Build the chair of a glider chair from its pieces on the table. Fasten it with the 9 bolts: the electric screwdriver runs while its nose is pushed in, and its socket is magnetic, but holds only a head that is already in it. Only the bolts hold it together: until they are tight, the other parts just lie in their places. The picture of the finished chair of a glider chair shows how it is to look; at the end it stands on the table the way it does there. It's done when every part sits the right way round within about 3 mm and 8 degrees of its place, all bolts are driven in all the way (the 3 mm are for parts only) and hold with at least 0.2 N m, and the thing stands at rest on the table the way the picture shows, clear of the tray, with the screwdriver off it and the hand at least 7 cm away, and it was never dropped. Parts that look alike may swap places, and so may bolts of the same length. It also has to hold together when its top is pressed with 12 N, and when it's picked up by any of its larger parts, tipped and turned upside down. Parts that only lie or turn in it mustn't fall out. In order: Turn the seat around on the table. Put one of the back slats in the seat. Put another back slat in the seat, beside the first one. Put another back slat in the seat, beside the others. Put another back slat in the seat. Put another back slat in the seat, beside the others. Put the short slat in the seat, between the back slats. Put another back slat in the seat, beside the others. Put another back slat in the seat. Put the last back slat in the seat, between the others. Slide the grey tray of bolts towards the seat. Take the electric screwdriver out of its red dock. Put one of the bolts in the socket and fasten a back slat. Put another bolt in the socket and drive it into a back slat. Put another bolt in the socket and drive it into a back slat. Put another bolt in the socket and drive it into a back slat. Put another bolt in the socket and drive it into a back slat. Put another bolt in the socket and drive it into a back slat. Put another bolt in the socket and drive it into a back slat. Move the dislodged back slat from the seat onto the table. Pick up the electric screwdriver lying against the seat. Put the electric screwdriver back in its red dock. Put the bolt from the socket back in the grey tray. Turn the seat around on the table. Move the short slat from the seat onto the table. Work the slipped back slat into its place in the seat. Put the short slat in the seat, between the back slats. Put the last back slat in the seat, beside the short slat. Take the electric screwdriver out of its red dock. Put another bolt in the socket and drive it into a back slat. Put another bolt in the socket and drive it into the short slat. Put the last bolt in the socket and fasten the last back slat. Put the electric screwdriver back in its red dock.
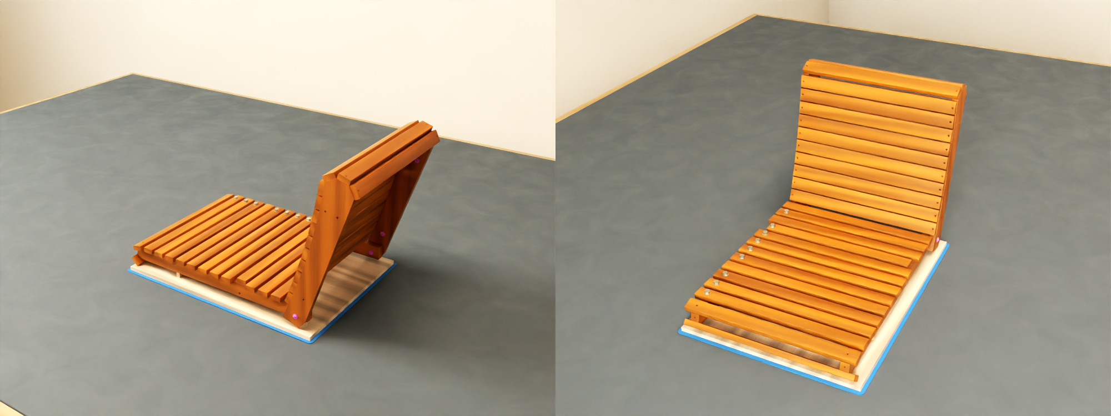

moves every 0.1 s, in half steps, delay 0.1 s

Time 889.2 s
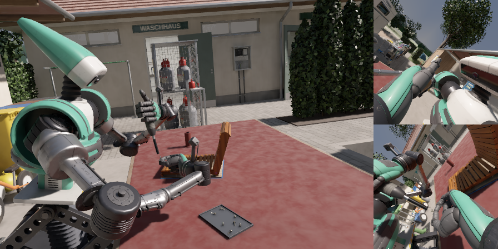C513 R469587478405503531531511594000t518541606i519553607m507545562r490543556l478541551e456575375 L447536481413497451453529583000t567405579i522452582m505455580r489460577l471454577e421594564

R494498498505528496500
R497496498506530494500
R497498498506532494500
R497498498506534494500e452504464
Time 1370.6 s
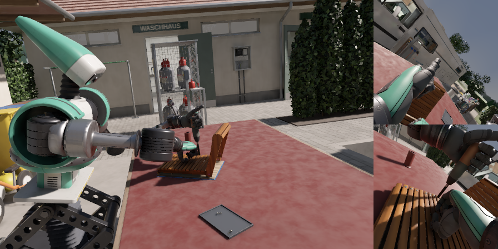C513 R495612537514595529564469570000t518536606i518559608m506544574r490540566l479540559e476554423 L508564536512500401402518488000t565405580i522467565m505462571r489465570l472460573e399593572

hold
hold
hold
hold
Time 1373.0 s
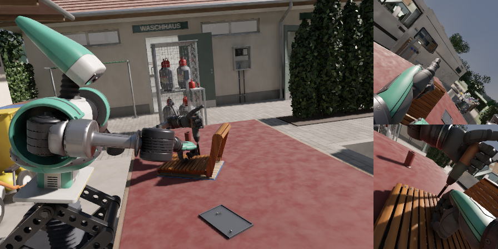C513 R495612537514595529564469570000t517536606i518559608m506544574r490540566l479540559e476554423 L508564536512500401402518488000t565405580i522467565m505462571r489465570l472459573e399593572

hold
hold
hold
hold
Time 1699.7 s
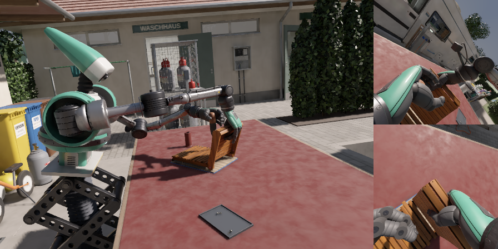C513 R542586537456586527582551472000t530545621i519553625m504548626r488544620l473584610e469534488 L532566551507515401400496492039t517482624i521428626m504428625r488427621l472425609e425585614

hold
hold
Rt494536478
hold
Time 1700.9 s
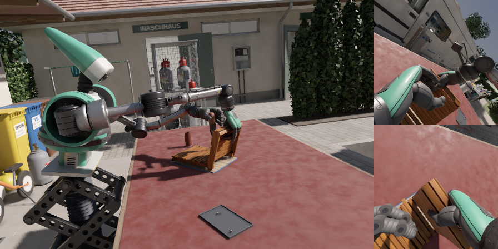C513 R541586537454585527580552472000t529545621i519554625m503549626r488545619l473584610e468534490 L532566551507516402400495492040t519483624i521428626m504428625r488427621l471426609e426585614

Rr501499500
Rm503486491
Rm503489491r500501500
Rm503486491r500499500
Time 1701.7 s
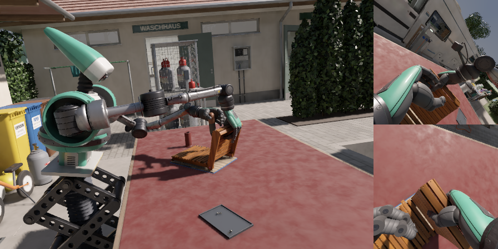C513 R542585536455585526581552472000t529543622i519552624m503548625r488544619l473584610e468534490 L532566551507516402400495492040t518482624i521428626m504428625r488427621l471426609e426585614

Rm501490494r500501500
Rt494538477m501488494r500499500
Rt494539476i500479490m502490495
Rt493539477i500479489
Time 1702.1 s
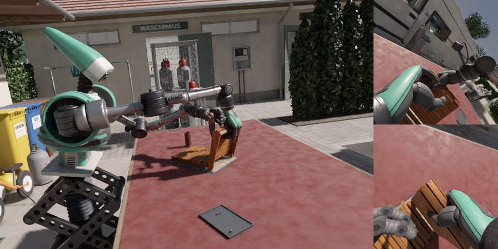C513 R542585537457586527582550472000t530542622i519551624m503546624r488544619l473584610e469533488 L532566551507516402400496492041t520484624i521428626m504428625r488427621l470426609e426585614

Rr500500499
Rm502490494r500499500
hold
Rr500499500
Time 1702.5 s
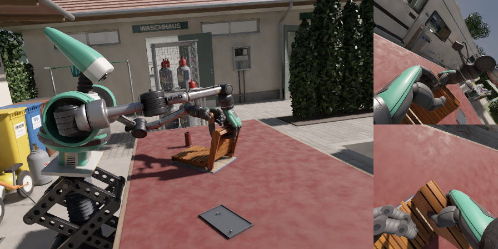C513 R542585537456586526582550472000t529541623i520552624m503547624r488543619l473584610e469533489 L532566551507516402400496492041t520483624i521428626m504428625r488427621l470426609e426585614

Rm501492495r500501500
Rm501490495r500500499
Rm501491494r500502500
Rm500488494r500499500
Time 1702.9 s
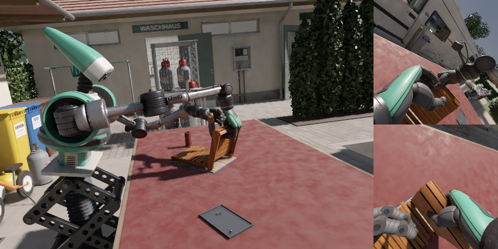C513 R542585537456586526582550472000t529541622i520550624m505547624r488542619l473584610e468533489 L532566551507516402400496492041t520484624i521428626m504428625r488427621l470426609e426585614

Rt494539476m501489494
Rr500499500
hold
hold
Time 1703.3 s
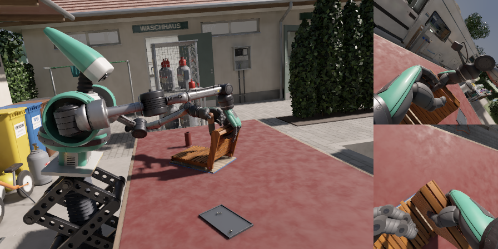C513 R542585537455586526582551472000t529542622i520551624m504547624r488542619l473584610e468533490 L532566551507516402400496492041t520484624i521428626m504428625r488427621l470426609e426585614

hold
hold
hold
hold
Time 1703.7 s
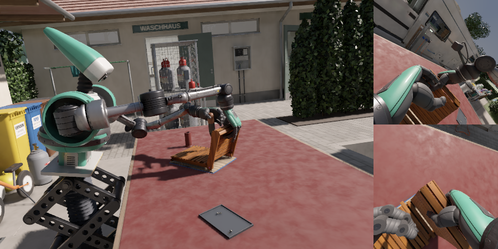C513 R542585537456586526582550472000t529542622i520551624m504546624r488542619l473584610e469533489 L532566551507517402400496492041t520484624i521428626m504428625r488427621l471426609e426585614

hold
hold
hold
hold
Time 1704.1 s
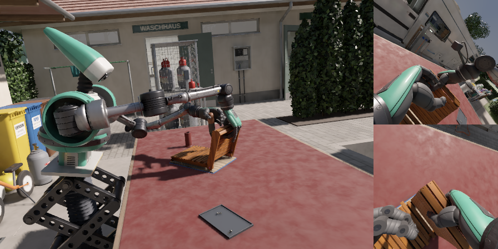C513 R542585537456586526582550472000t528541623i520551624m504546624r488542619l473584610e468533489 L532566551507517402400496492041t520484624i521428626m504428625r488427621l470426609e426585614

hold
hold
hold
hold
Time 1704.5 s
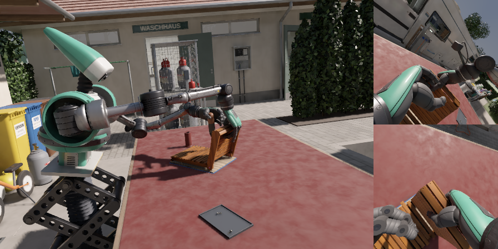C513 R542585537456586526582550472000t529541622i520551624m504546624r488542619l473584610e469533489 L532566551507516402400496492041t520483624i521428626m504428625r488427621l471426609e426585614

hold
hold
hold
hold
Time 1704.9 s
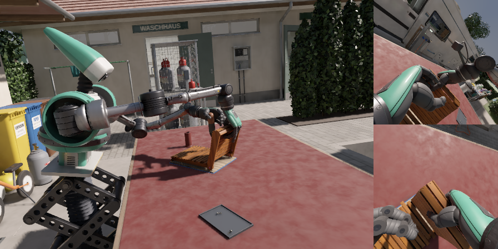C513 R542585537457586526582550472000t529541623i519551624m504547624r488542619l473584610e469533489 L532566551507516402400496492041t520483624i521428626m504428625r488427621l471426609e426585614

hold
hold
hold
hold
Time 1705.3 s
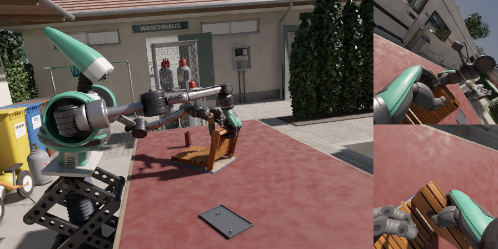C513 R542585537456586526582550472000t529541622i519550624m504546624r488542619l473584610e469533489 L532566551507516402400496492041t520484624i521428626m504428625r488427621l470426609e426585614

hold
hold
hold
hold
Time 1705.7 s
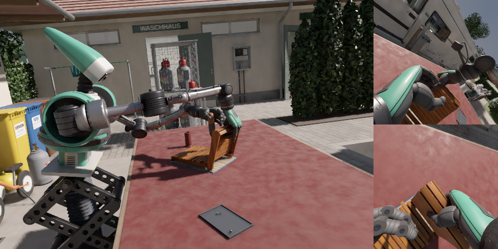C513 R542585537457586526582550472000t529541623i520551624m504546624r488542619l473584610e469533489 L532566551507516402400496492041t519483624i521428626m504428625r488427621l471426609e426585614

hold
hold
hold
hold
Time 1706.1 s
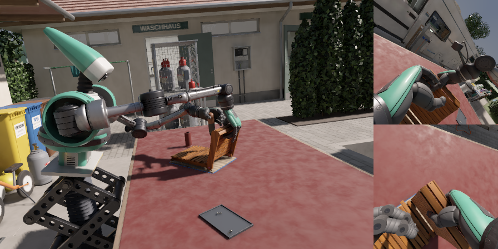C513 R542585537456586526582550472000t529542622i519551624m504546624r488542619l473584610e468533489 L532566551507516402400496492041t520483624i521428626m504428625r488427621l471426609e426585614

hold
hold
hold
hold
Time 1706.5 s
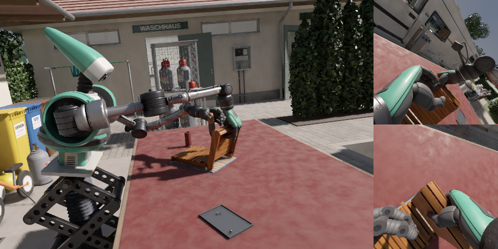C513 R542585537457586526582549472000t529541623i520551624m504546624r488542619l473584610e469533488 L532566551507516402400496492040t519483624i521428626m504428625r488427621l471426609e426585614

hold
Lt496497500i500504500m500502500r500502500l502501500
L500508493t496494500i500505500m500505500r500505500l502504500
L500506493
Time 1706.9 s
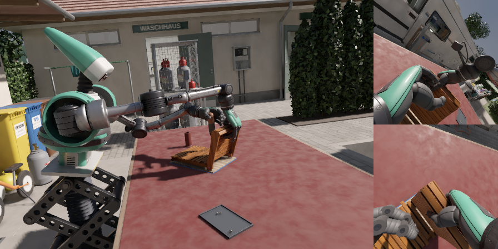C513 R542585537456586526582550472000t529541622i519551624m504546624r488542619l473584610e468533489 L532566551507516402400496492039t519483624i521429626m504428625r488428621l471426609e426585614

L500504493t495494500
Lt495494500l502501500
Lt496494500
L500506493
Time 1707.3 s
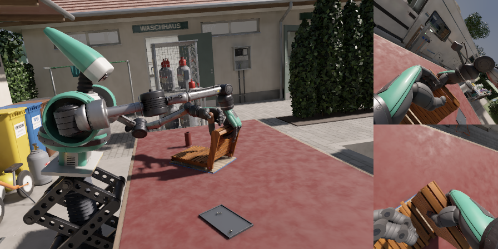C513 R542585537457586526582550472000t530542622i519551624m504546624r488542619l473584610e469533489 L532565551507516402400496492035t520483625i521433626m504432625r488432621l471430610e426585614

Lt496493500
Rm501492494r500502500
Rm501491494 Lt495493500
Rm501490494r500499500 Lt495492500
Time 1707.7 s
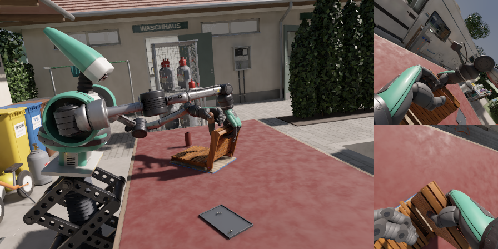C513 R542585537456586525582550472000t529541623i519550624m504546624r488542619l473584610e468533489 L532565551507516402400496492034t520481625i521433626m504433625r488432621l470431610e426585614

Ri500479489r500499500 Lt496492499i500502499m500501500
Lt497485497i500506498m500503499
Rr500499500 Lt497479495i500509498m500505499
Lt497482496m500504499
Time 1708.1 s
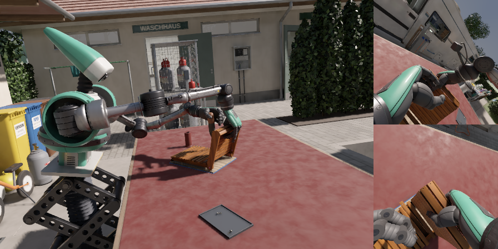C513 R542585537457586526582549472000t530542622i519550624m505546624r488542619l473584610e469533488 L532565551507516402400496492028t520478624i521435625m504434625r488432621l470431610e426585614

Lt495501501i500494501m500497501
Lm500496501
hold
hold
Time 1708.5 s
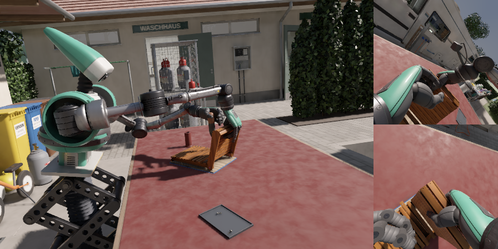C513 R542585537457586526582550472000t530541622i519550624m505546624r488542619l473584610e469533488 L532565551507516402400496492025t519475624i521435625m504434625r488432621l471430610e426585614

hold
hold
hold
hold
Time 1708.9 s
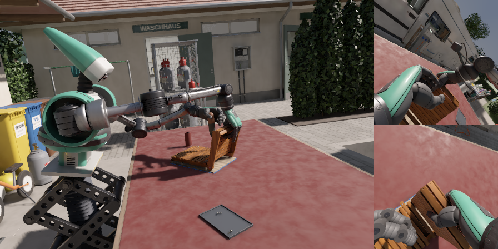C513 R542585537457586526582549472000t530541622i519551624m505547624r488542619l473584610e469533488 L532565551507516401400496492030t518478625i521433625m504433625r488432621l471430610e426585614

L500506493
L500504493
hold
L499504494
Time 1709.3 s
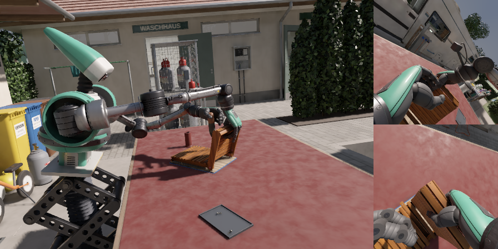C513 R542585537457586526583549473000t530541622i520551624m505547624r488542619l473584610e469533488 L532565551507516401400496493031t519478625i521433625m504433625r488432621l471430610e426585614

L499504494
hold
hold
hold
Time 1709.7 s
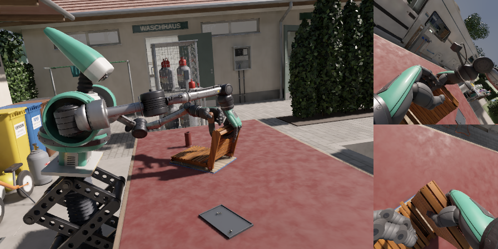C513 R542585537457586526582550473000t530542622i520551624m505547624r488542619l473584610e469533489 L532565551507515401400496492031t518478625i521433625m504433625r488432621l471430610e426585614

hold
hold
hold
hold
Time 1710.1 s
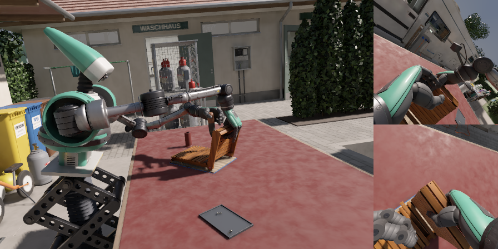C513 R542585537457586526582549472000t530542622i520551624m505547624r488542619l473584610e469533489 L532565551507515401400496492030t518478625i521433625m504433625r488432621l471430610e426585614

hold
hold
hold
hold
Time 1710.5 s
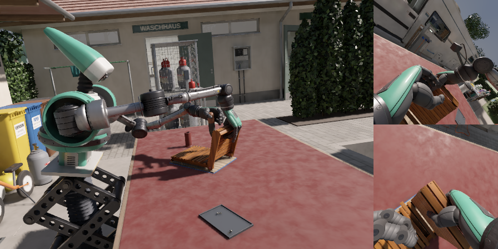C513 R542585537457587526582549472000t529542622i520551624m505547624r488542619l473584610e469533488 L532565551507515401400496492030t518477625i521433625m504433625r488432621l471430610e426585614

hold
L500504493
hold
L500502493
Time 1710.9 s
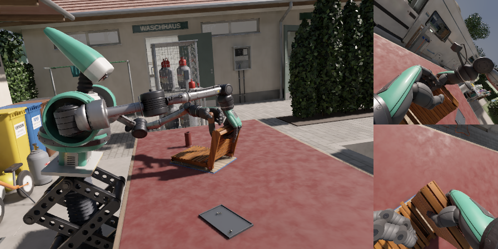C513 R543585537457587526583549472000t529542622i520551624m505547624r488542619l473584610e469533488 L532565551507515401400495492029t517477625i521433625m504433625r488432621l471430610e426585614

hold
hold
hold
hold
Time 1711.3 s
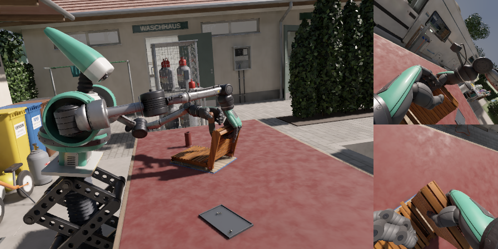C513 R542585537457586526582549472000t529542622i520551624m505547624r488542619l473584610e469533488 L532564551507515401400495492029t517477625i521433625m504433625r488432621l472430610e426584614

hold
hold
hold
hold
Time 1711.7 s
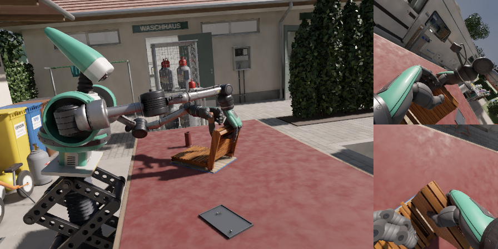C513 R543585537457586526583549472000t530541622i520551624m505547624r488542619l473584610e469533488 L532564551507515401400495492030t517477625i521433625m504433625r488432621l471430610e426584614

hold
hold
hold
hold
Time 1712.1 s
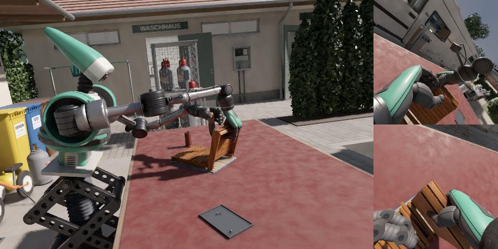C513 R543585537457587526583549472000t530541622i520551624m505547624r488542619l473584610e469533488 L532564551507515401400496492030t517478625i521433625m504433625r488432621l471430610e426584614

hold
hold
hold
L499502494
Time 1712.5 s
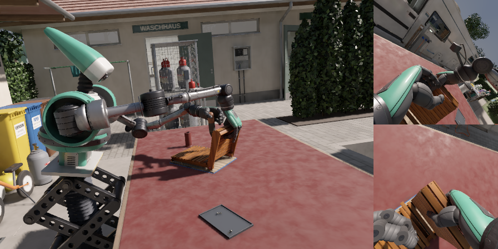C513 R543585537457587526583549472000t530541623i520552624m505547624r488542619l473584610e469533488 L532564551507515401400496492029t517477625i521433625m504433625r488432621l471430610e426585614

hold
L499502494
hold
hold
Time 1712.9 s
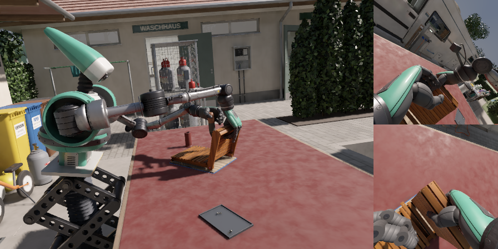C513 R543585537457586526582549472000t529541623i520552624m505547625r488542619l473584610e469533488 L532564551507515401400495492029t516476625i521433625m504433625r488432621l472430610e426585614

hold
hold
hold
hold
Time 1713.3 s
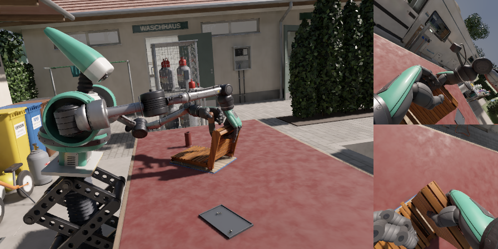C513 R543585537457587526583549472000t529541623i520552624m505547625r488542619l473584610e469533488 L532564551507515401400495493029t517477625i521433625m504433625r488432621l472430610e426584614

hold
L499502494
hold
hold
